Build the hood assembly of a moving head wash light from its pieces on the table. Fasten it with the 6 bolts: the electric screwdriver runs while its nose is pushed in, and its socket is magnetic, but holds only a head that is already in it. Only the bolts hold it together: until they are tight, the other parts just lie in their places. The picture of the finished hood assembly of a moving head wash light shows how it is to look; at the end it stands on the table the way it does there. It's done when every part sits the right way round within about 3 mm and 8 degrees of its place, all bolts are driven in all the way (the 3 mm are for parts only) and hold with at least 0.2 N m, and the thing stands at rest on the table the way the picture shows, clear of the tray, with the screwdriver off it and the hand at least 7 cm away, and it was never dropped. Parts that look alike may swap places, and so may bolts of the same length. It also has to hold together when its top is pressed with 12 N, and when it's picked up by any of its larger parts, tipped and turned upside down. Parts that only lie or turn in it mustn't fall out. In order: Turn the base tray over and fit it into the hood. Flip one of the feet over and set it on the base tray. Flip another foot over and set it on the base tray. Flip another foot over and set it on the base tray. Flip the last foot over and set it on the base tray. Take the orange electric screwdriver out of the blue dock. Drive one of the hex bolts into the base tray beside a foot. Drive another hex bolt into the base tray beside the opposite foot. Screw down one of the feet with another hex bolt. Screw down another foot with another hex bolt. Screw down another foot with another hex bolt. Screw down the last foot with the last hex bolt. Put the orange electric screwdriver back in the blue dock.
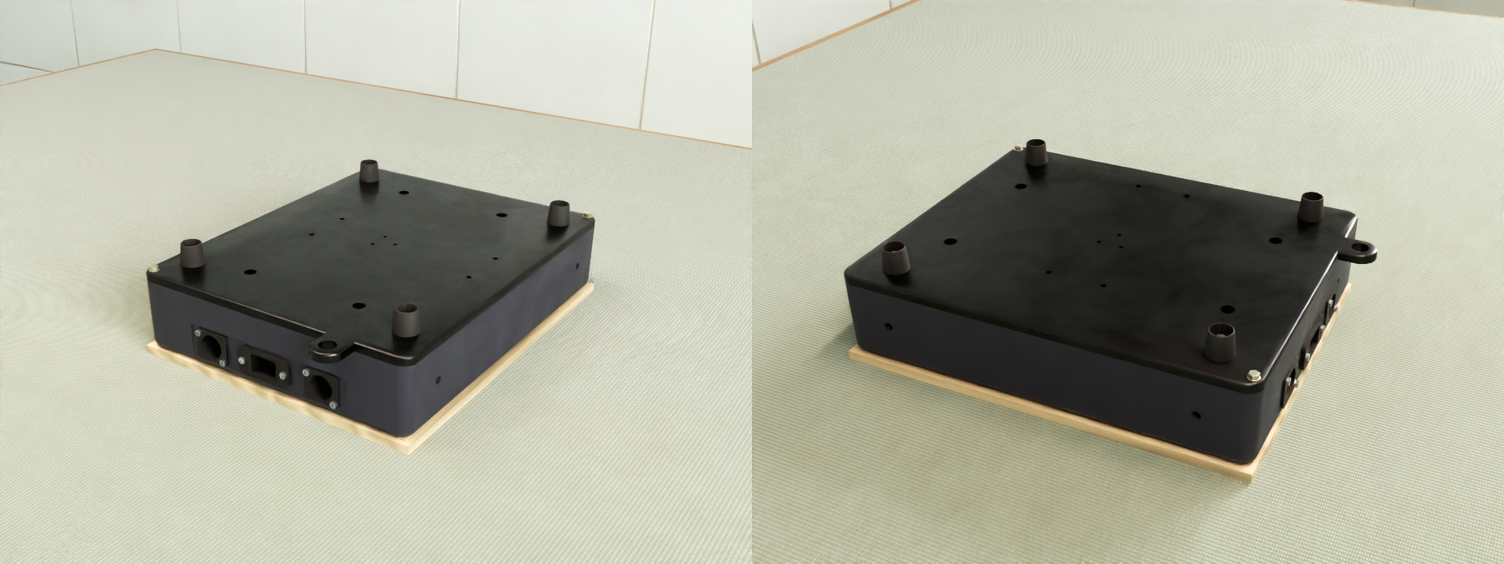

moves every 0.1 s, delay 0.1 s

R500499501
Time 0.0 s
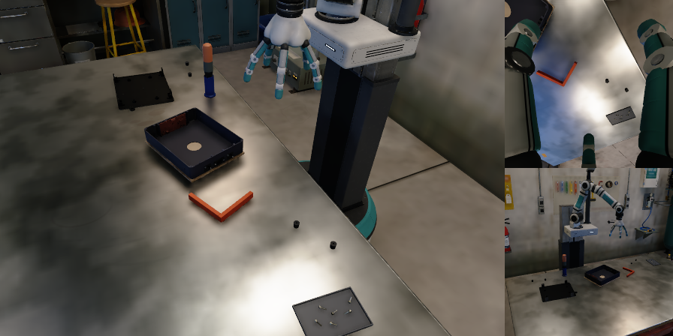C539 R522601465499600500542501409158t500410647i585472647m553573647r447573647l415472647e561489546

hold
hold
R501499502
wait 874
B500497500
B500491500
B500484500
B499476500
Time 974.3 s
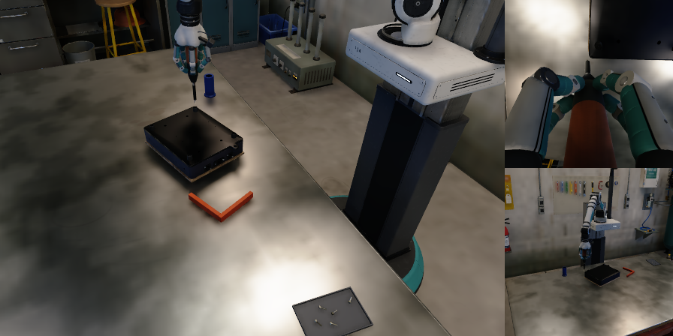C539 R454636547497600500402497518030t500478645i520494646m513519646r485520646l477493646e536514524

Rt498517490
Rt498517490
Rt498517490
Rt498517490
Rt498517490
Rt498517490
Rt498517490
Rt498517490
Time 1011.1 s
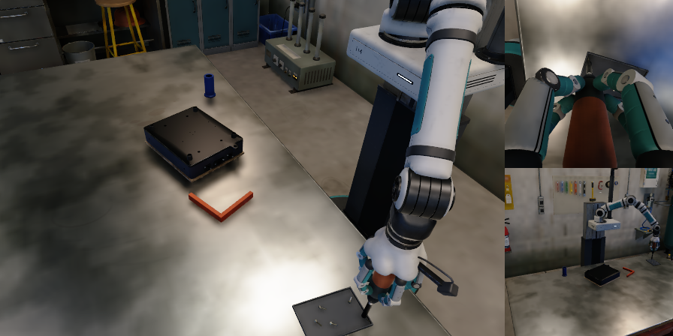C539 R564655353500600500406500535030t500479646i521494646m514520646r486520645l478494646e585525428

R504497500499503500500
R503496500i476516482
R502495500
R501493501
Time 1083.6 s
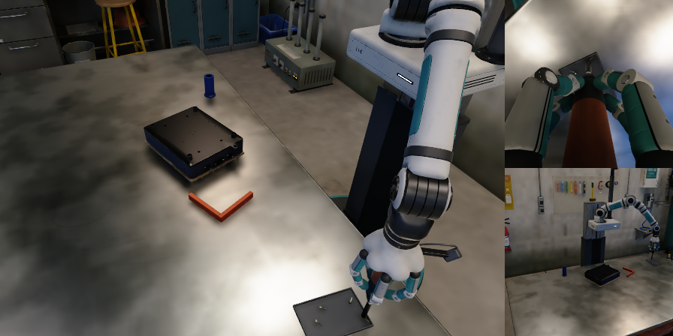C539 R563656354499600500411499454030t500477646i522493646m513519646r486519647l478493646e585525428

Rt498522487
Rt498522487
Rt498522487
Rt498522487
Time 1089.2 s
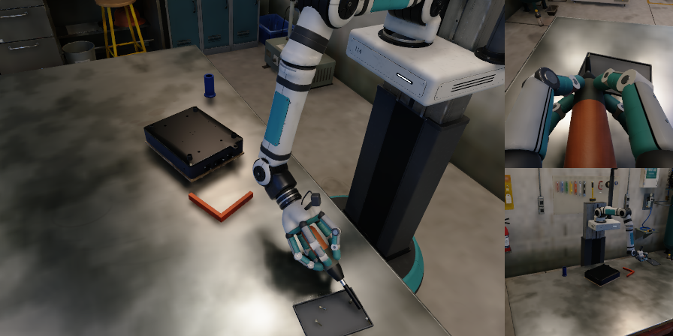C539 R545672381550541424432573495030t500478646i521494646m513519646r486520647l478493646e539550449

Rt498521488
Rt498521488
Rt498521488
Rt498521488
Rt498521488i474507484
Rt498521488
Rt498521488
Rt498520488i474506484
Rt498520488
Rt498520488m481476480r520471477l531513478
Rt497520488
Rt497520488
Rt497520488
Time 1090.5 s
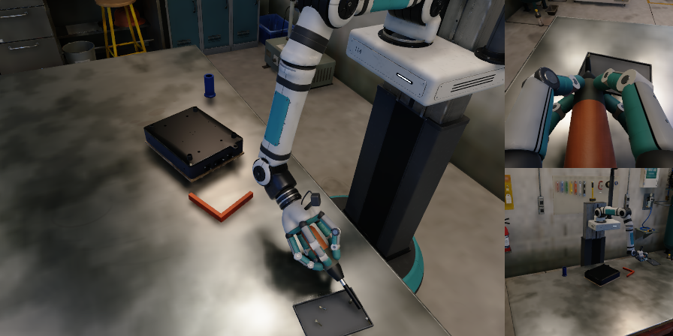C539 R545672381550541424432573495030t500478646i521494646m513519646r487520647l478494646e539550449

Rt497520488r519471477
Rt497520488
Rt497520488
Rt497520489
Rt497520489
Rt497520489
Rt497520489i475507485
Rt497520489
Rt497520489
Rt497520489
Rt497520489
Rt497520489r519470477
Rt497520489
Rt497520489
Rt497520489m481476481
Rt497520488
Rt497520488
Rt497520488
Rt497520489
Rt497520489
Rt497520489
Rt497520489r519470476
Rt497520488
Rt497520488
Rt497520488
Rt497520489
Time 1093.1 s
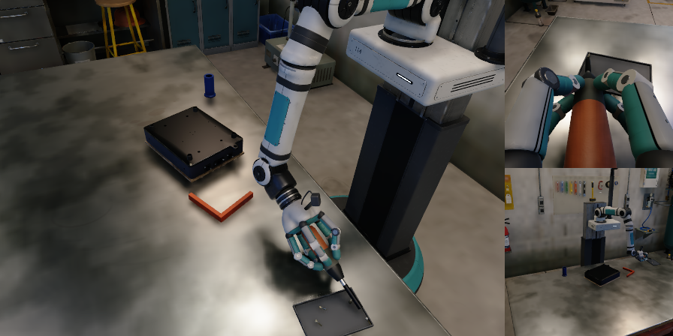C539 R546672381550541424432573495030t500478646i521494646m513519646r486520647l478494646e539550449

Rt497520489m481476480
Rt497520489
R501499500t497520489
R502501498t497520488
R503502496t497520488
R504503495t497520489
R504503496t497520489
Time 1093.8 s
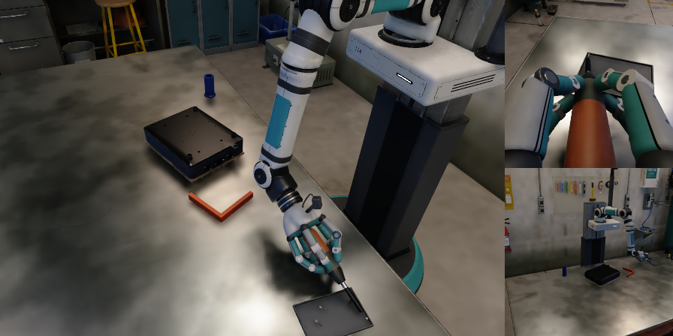C539 R547674379550541424432573495030t500478646i521494646m513519646r486520647l478494646e539551448

R505502497t497520489
R505501497t497520489
R505500497t497520489i476506486
R503499498t497520489
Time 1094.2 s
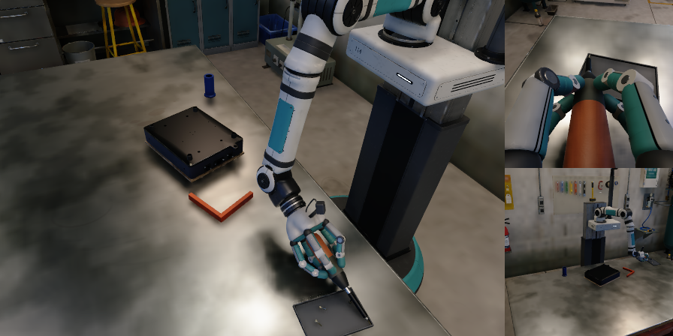C539 R548675377550541424432573495030t500478646i521494646m513519646r486520647l478494646e541553446

R502498498501501498500t497520489
R502498498504503493500t497520489
R502499498510507485500t497520489
R502500499515511478500t497520489
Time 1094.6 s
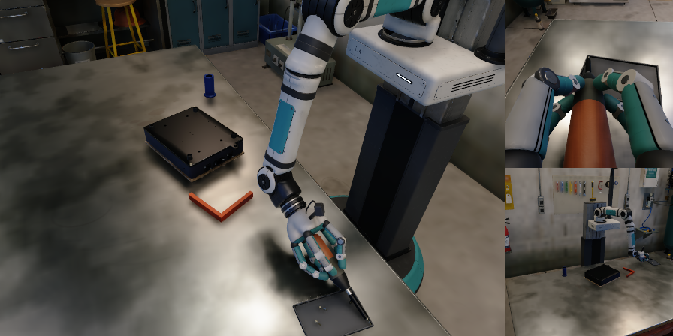C539 R548675376551541424441580503030t500478646i521493646m513519646r486520647l478494646e541553446

R502500500517512475500t497520489i476507486
R502499500515511478500t497520489
R502499499509506487500t497520489l532513477
R502500499501500499500t497520489
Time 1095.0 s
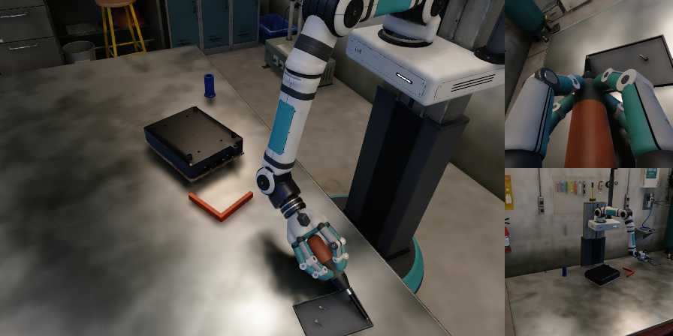C539 R548675376552541425468591527030t500478646i521493646m513519646r486520647l478494646e541553446

R502500500492494512500t497520489l532512477
R503500500485489521500t497520489l531512478
R503499499483487525500t497520489
R503499499482487526500t497520489
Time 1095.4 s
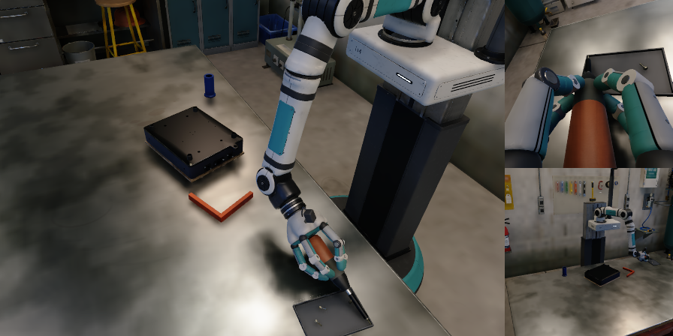C539 R548675376552540424448585510030t500478646i521494646m513519646r486520647l478493646e541553446

R503499499482487527500t497520489l531513478
R503500500483487527500t497520489i476506486
R503499500483488526500t497520489
R503499500484488524500t497520489r520470475
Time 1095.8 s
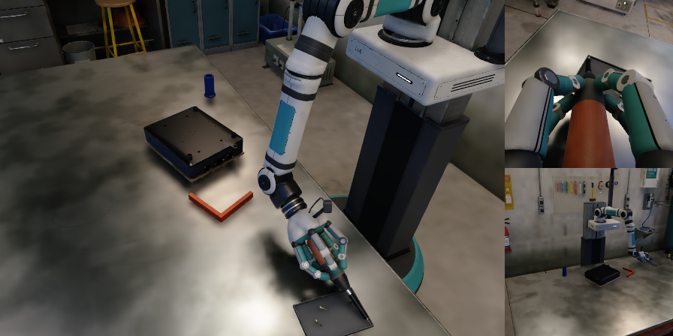C539 R549675376550540423421558479030t500478646i521494646m513519646r486520647l478493646e541553446

R503499500487490521500t497520489
R502499500490493515500t497520489
R502497501495496508500t497520489l531514478
R500496502499499502500t497520489
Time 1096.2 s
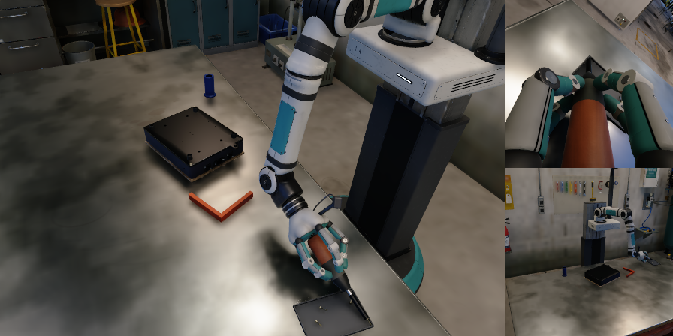C539 R549675376549539423414531461030t500478646i521494646m513519646r486519647l478493646e541553446

R499495503502501497500t497520489
R497495504505504492500t497520489
R495493506509507486500t497520489
R494493508512509481500t497520489
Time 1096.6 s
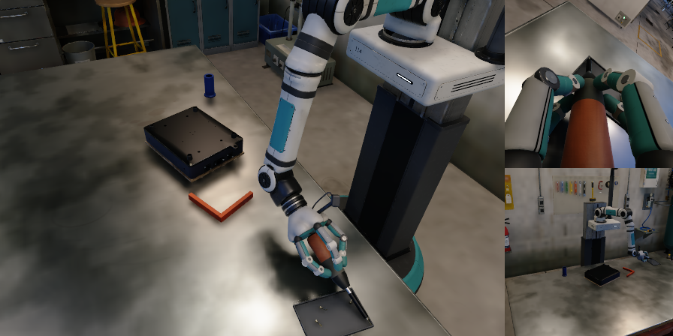C539 R548674377550540423415540466030t500478646i521493646m513519646r486519647l478493646e541552446

R494494509514510479500t497520489m482477481
R494494508513510480500t497520489
R495494507511508484500t497520489
R496496505508506488500t497520489
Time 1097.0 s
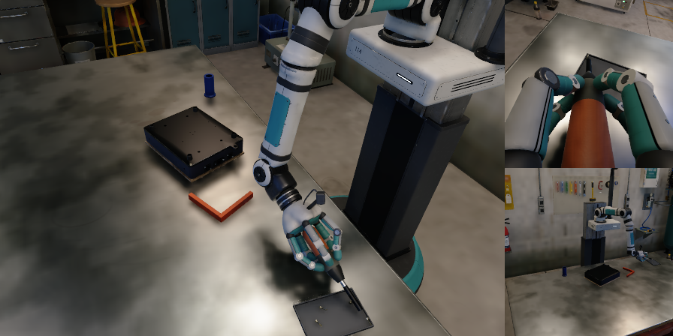C539 R545672380550540424427567488030t500478646i521493646m513519646r486520647l478494646e539550449

R498497503504503494500t497520489
Rt497520488l531514477
Rt497520488m481477481
Rt497520489
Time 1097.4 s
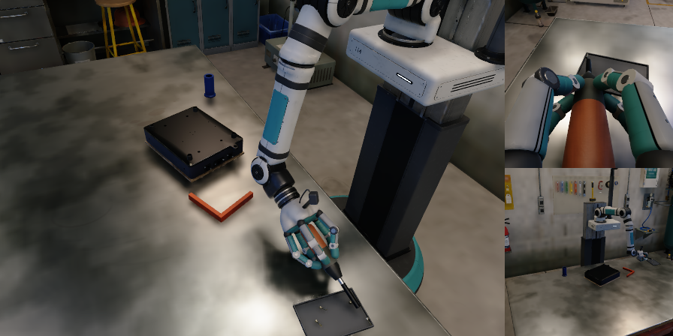C539 R544671381550541424432573494030t500478646i521493646m513519646r487520647l478494646e538549450

Rt497520489l532513477
Rt497520489i477507487
Rt497520489r519469475
Rt497520489
Rt497520489
Rt497520489
Rt497520489
Rt497520488
Rt497520488
Rt497520489
Rt497520489
Rt497520489
Rt497520489
Rt497520489
Rt497520489
Rt497520489
Rt497520489
Rt497520489
Rt497520489
Rt497520489
Rt497520489
Rt497520489
Rt497520489
Rt497520489
Rt497520489
Rt497520489
Rt497520489
Rt497520489
Rt497520489
Rt497520489m481478481l532513477
Rt497520489
Rt497520489
Rt497520489
Rt497520489
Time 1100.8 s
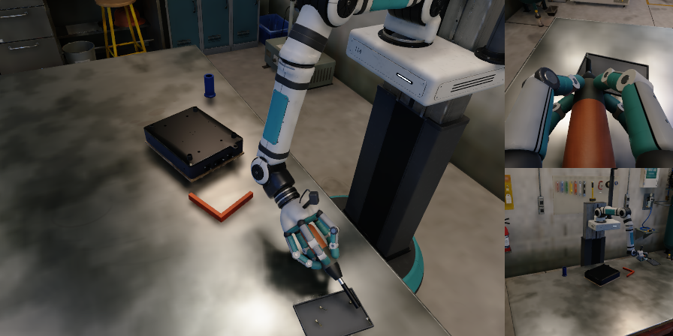C539 R544671381550541424432573494030t500478646i521493646m513519646r486519647l478494646e538549450

Rt497520489
Rt497520489
Rt497520489
Rt497520489
Rt497520489
Rt497520489
Rt497520489
Rt497520489
Rt497520489
Rt497520489
Rt497520489
Rt497520489
Rt497520489
Rt497520489
Rt497520489
Rt497520489
Rt497520489
Rt497520489
R501498501501500500500t497520489m481478482
R503500500502500501500t497520489
R504501500t497520489
R503500500t497520489
R501498501t497520489
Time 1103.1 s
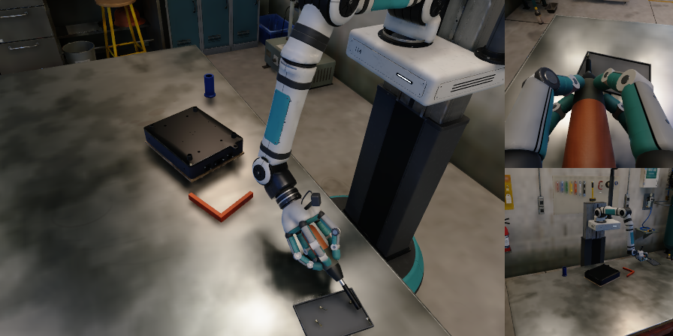C539 R545672381550542425432573496030t500478646i521494646m513519646r486519647l478493646e539549449

Rt497520489
Rt497520488
Rt497520489
Rt497520489r519469474
Rt497520489
Rt497520489
Rt497520489l531513477
Rt497520489
Rt497520489
Rt497520489
Rt497520489
Rt497520489
Rt497520489
Rt497520489
Rt497520489
Rt497520489
Rt497520489
Rt497520489
Rt497520489
Rt497520489
Rt497520489
Rt497520489
Rt497520489
Rt497520489
Rt497520489i477506487
Rt497520489
Rt497520489
Rt497520489
Rt497520489
Rt497520489
R502499499t497520489
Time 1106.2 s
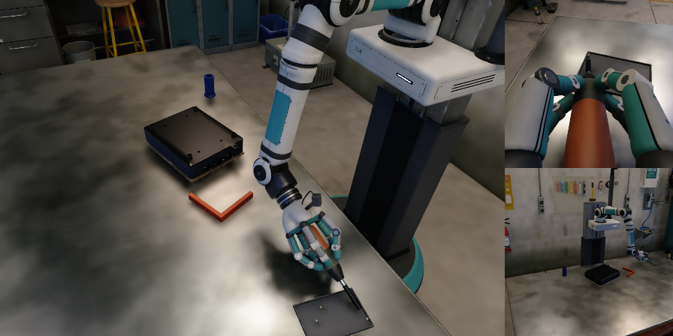C539 R546672380550542425432573496030t500478646i521493646m513519646r486519647l478493646e539549449

R504501497t497520489
R505502495t497520489
R505503495t497520489
R505502496t497520489l531514477
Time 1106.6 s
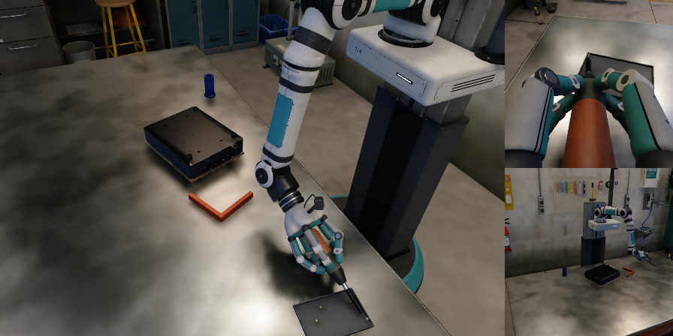C539 R547674378550542425432573496030t500478646i521493646m513519646r486519647l478493646e540550447

R505501498t497520489
R504500498t497520489
R504499498501500500500t497520489
R503498498502501499500t497520489r520469474
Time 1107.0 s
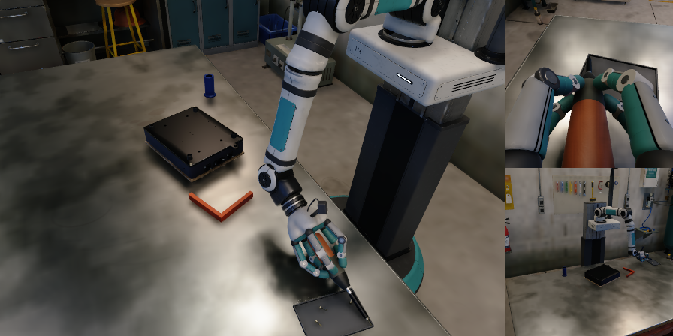C539 R549674377550542425432573495030t500478646i521493646m513519646r486519647l478494646e541551446

R502499499503502496500t497520489l532514477
R501500500508506489500t497520489
R501500501513510481500t497520489
R501499500516512476500t497520489l532513477
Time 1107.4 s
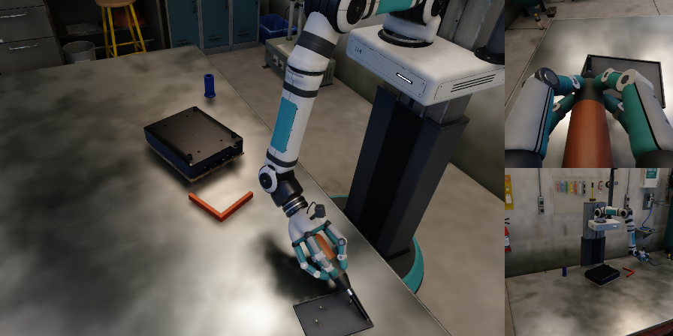C539 R549674376550543425441580506030t500478646i521493646m513519646r486520647l478494646e541551446

R502499500517513476500t497520489
R501498500511509484500t497520489
R501499500504503494500t497520489
R501499500496495507500t497520489
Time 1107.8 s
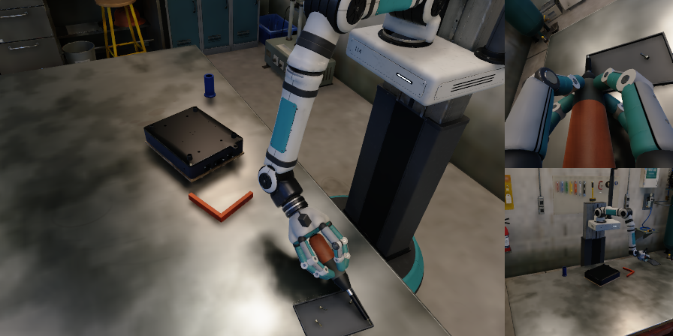C539 R549675376551542425467590529030t500478646i521493646m513519646r486520647l478494646e541551446

R501499500488489518500t497520489
R502498500484487524500t497520489
R502499500483486526500t497520489
R502498500483486526500t497520489
